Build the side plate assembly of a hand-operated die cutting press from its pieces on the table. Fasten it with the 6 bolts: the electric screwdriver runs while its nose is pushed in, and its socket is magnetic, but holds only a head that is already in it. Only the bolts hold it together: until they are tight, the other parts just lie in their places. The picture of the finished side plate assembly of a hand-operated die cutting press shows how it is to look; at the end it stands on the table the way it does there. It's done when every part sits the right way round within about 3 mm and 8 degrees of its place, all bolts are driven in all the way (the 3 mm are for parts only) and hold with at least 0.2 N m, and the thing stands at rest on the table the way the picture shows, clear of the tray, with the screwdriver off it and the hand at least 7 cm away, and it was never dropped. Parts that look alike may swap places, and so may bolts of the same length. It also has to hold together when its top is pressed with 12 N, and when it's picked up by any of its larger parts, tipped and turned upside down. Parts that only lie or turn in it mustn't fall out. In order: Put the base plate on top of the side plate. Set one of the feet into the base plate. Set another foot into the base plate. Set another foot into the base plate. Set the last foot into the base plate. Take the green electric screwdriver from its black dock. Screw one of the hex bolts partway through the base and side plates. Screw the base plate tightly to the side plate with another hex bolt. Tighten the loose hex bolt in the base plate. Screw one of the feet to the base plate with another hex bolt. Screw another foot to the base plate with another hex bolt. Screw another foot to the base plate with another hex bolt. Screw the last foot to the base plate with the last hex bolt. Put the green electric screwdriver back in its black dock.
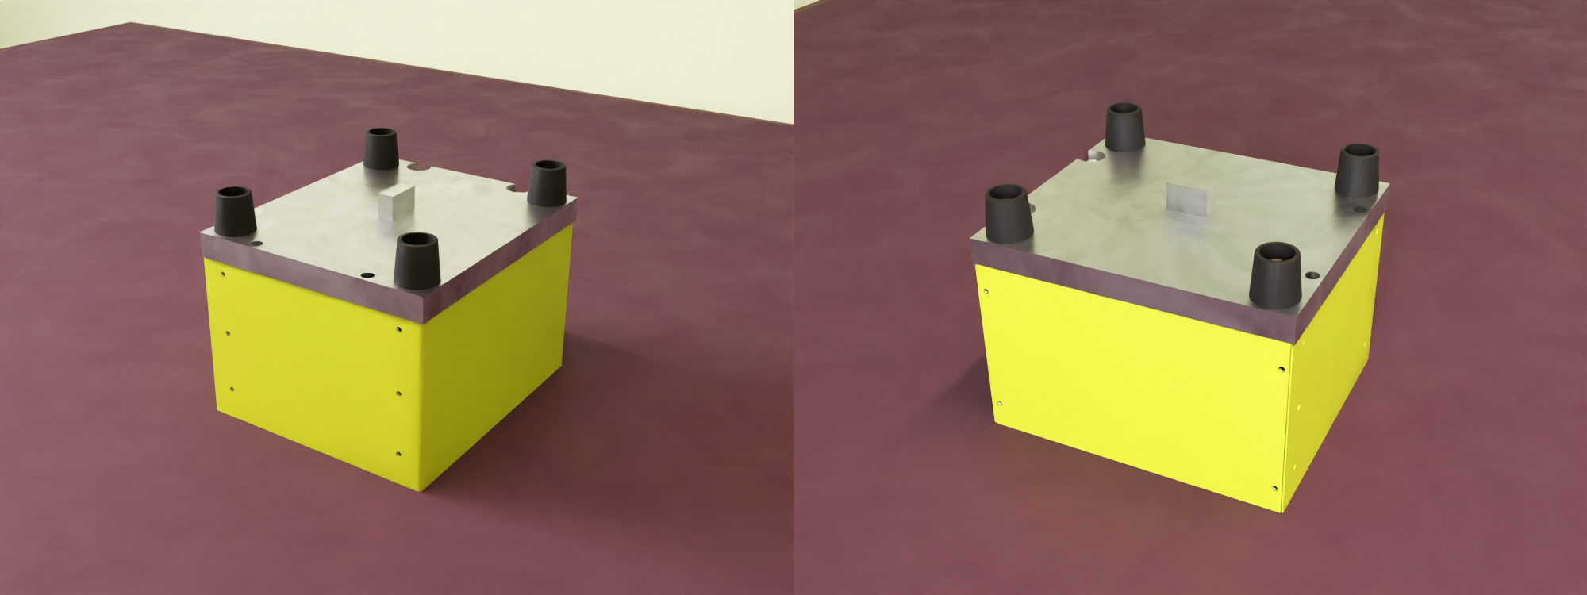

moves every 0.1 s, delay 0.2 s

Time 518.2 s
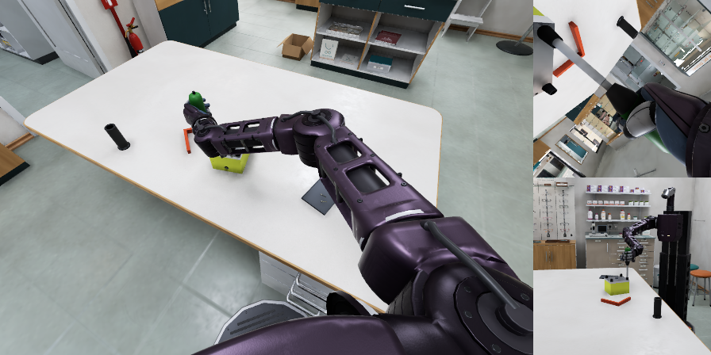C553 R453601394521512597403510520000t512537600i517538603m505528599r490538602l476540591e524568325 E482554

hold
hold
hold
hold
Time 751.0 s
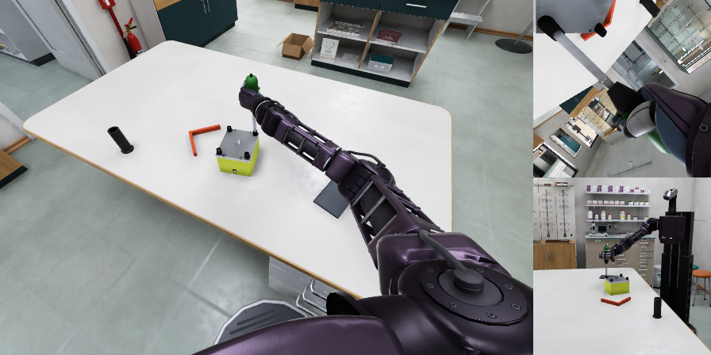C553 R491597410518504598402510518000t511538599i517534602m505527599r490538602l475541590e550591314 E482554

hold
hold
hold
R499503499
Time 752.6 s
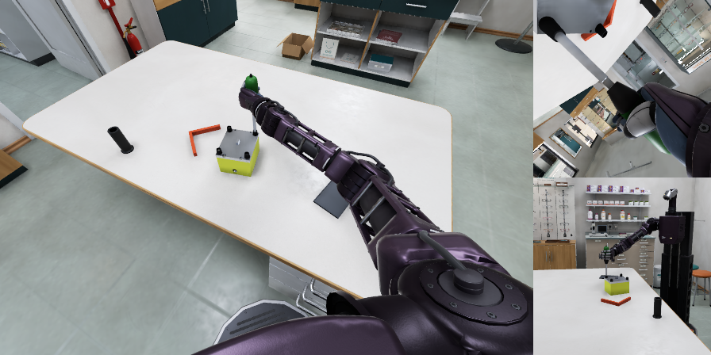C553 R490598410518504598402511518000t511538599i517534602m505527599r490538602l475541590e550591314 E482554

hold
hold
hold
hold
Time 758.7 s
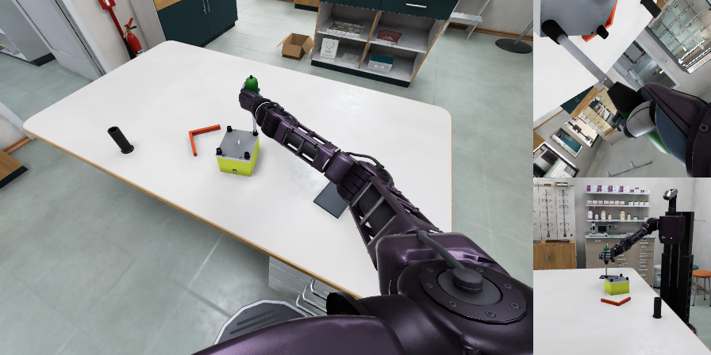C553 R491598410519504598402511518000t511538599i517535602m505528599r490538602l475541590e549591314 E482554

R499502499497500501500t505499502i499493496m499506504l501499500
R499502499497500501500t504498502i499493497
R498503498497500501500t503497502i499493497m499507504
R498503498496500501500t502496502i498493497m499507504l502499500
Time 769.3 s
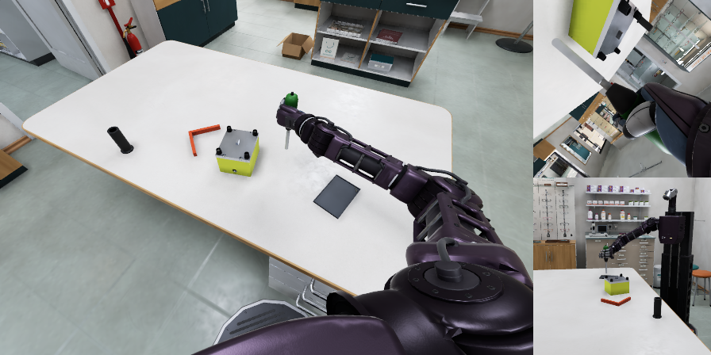C553 R522603390516514598402510515000t513534601i518538604m504532602r490538602l476540591e584587297 E482554

R541510476500499500500l498497499
R541510476500499500500
R542510476
R541510475500499499500
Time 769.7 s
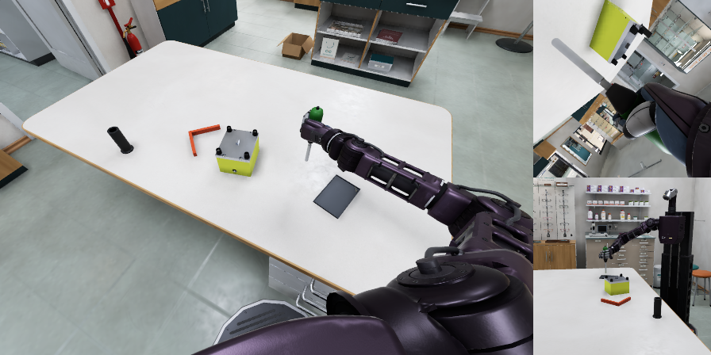C553 R538607381514515598401510513000t513534601i518538604m504532602r490538602l476540591e595584284 E482554

R542511474
R541511474
R541511475500500500500
R540511477
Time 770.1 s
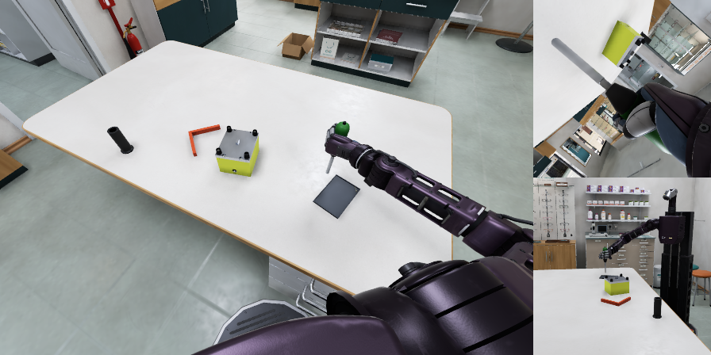C553 R555612371513514598401511511000t513534601i518538604m504532602r490538602l476540591e602585269 E482554

R537510479500500500500
R532509481
R526508484499500500500
R521507488
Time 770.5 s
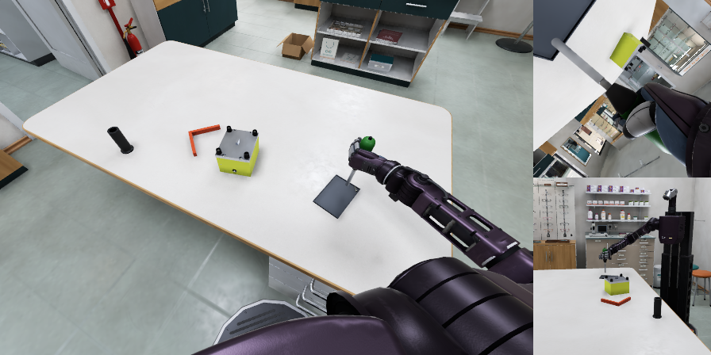C553 R569616362512514598401510510000t513534601i518538604m504532602r490538602l476540591e603587255 E482554

R515505491
R509502494500500499500
hold
hold
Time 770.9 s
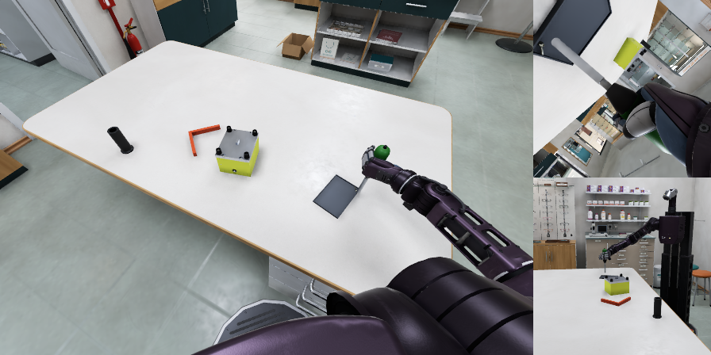C553 R576618358511515598401510510000t513534601i518538604m504532602r490538602l476540591e602588250 E482554

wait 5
Rl498498499
hold
hold
hold
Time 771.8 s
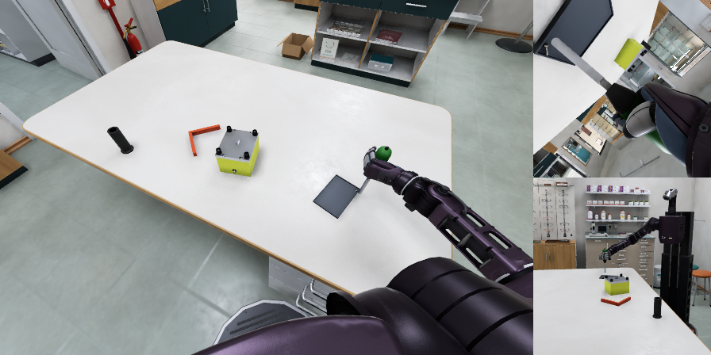C553 R576618358511514598401511510000t513534601i518538604m504532602r490538602l476541591e602588250 E482554

hold
hold
hold
Rl497498500
hold
hold
Rl498497499
hold
hold
Rl498497499
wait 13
R499500501
R499500503
R498501505500500500500
R498502506
R498503507500500500500
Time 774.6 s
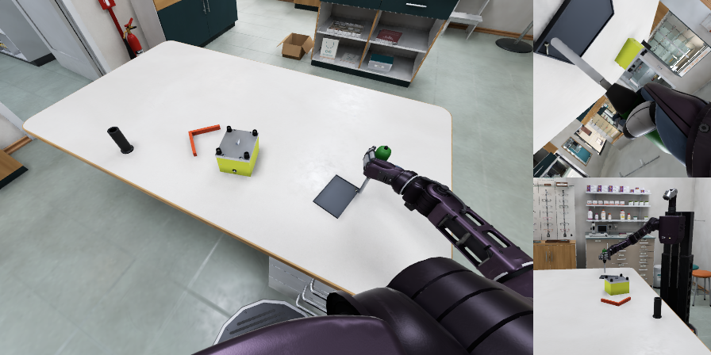C553 R576618359511514598401511510000t513534601i517538604m504532602r490538602l476541591e602588251 E482554

R499503508
R499503507500499500500
R499502505
R499500502500500500500
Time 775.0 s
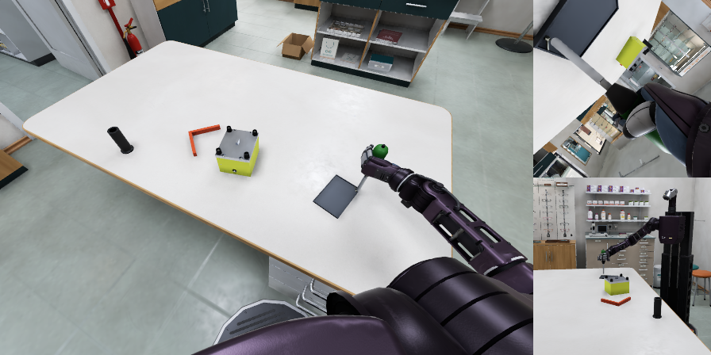C553 R576620363511513598401511510000t513534601i517538604m504532602r490538602l476541591e601590254 E482554

hold
hold
hold
hold
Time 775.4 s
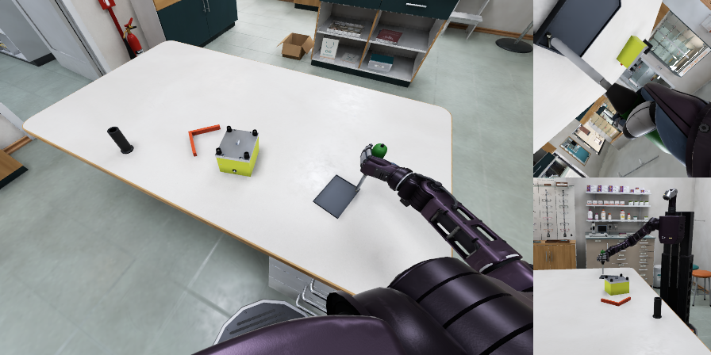C553 R576620363511513599401510510000t513534601i517538604m504532602r490538602l476541591e600591255 E482554

hold
R499500500
R499501500
R499502500
R499502500
R499502499
R499501499
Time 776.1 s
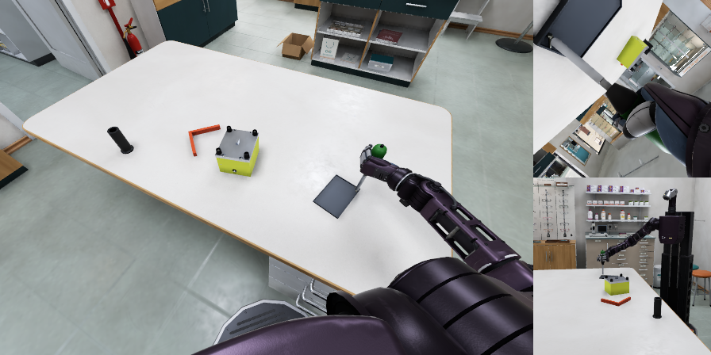C553 R576621363511513599401510510000t513534601i517538604m504532602r490538602l476541591e600592255 E482554

R499501499
hold
R499501500
hold
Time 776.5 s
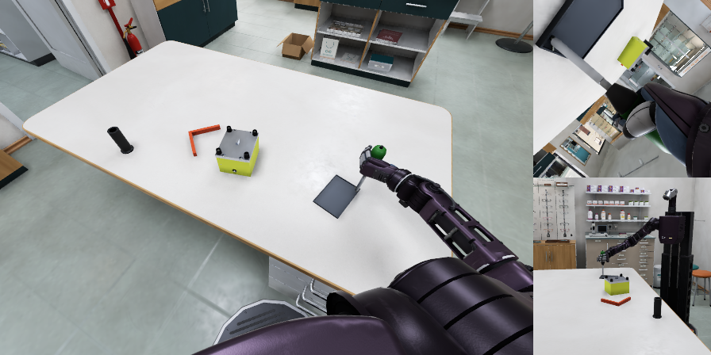C553 R576622363511513599401510510000t513534601i517537604m504532602r490538602l476541591e600592255 E482554

hold
R499501500
hold
R499499500
hold
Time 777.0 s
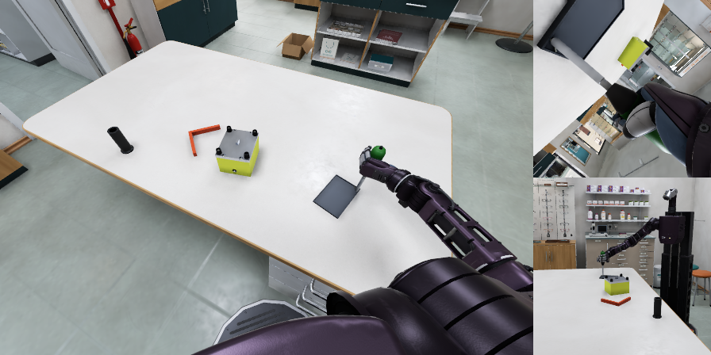C553 R576623363511513599401510510000t513534601i517537604m504532602r490538602l476541591e599592255 E482554

hold
hold
hold
hold
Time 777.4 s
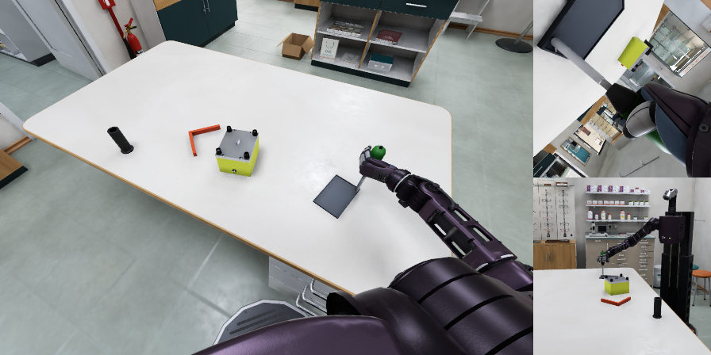C553 R576622363511513599401511510000t513534601i517537604m504532602r490538602l476541591e600592255 E482554

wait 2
R498499499
R497499499
R495499500
R493499501500500501500
R493499501
R494499501
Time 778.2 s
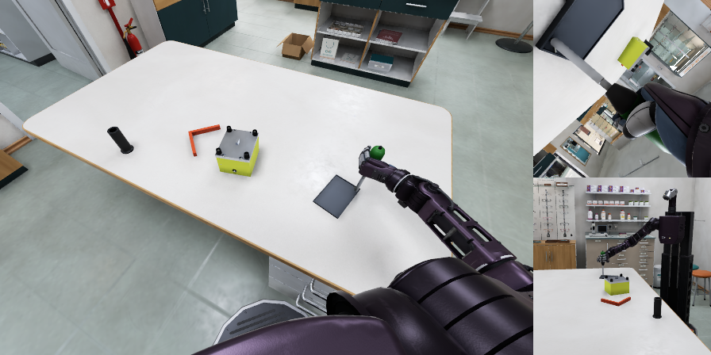C553 R575622363511513599401510510000t513534601i517537604m504532602r490538602l476541591e599593255 E482554

R496499501
R497498500
R498496500
R499493500
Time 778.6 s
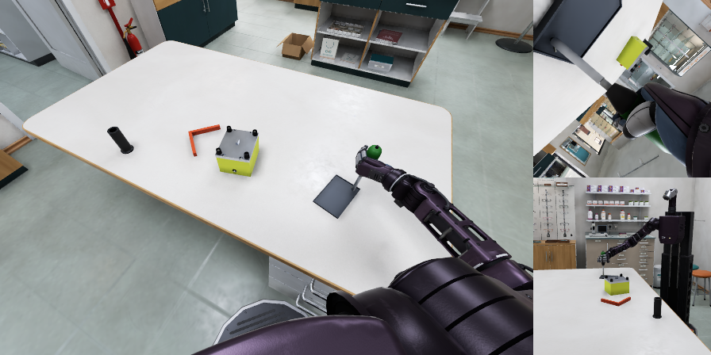C553 R573622364511513599401510510000t513534601i517537604m504532602r490538602l476541591e599593256 E482554

R499491499
R499491497
R498492493
R499494491
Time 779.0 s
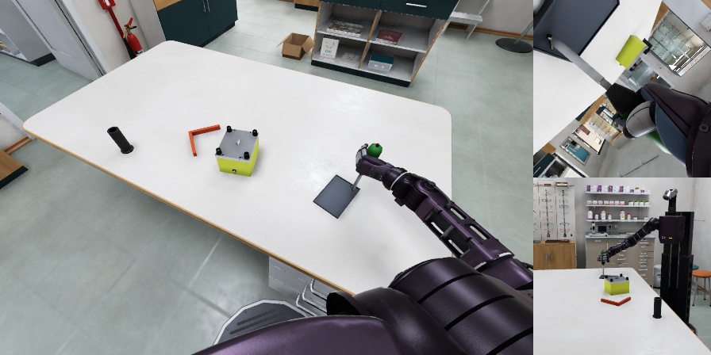C553 R573620364511513599401510510000t513534601i517537604m504532602r490538602l476541591e600591255 E482554

R499496492
R499498495
hold
hold
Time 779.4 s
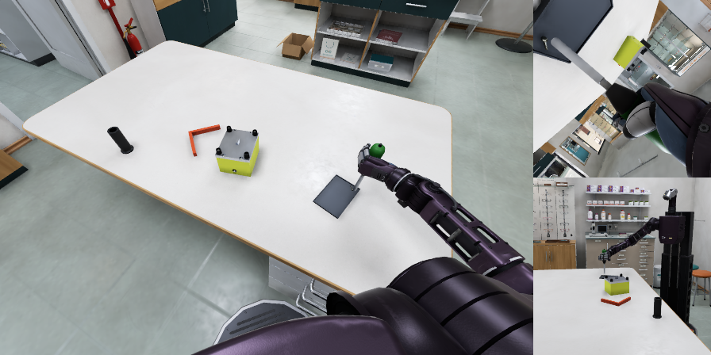C553 R573618361511513599401510510000t513534601i517537604m504532602r490538602l476541591e601590253 E482554

hold
hold
hold
hold
hold
hold
hold
hold
hold
hold
hold
Ri496471478
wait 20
R499498500
R498495499
R498491499
R499488499
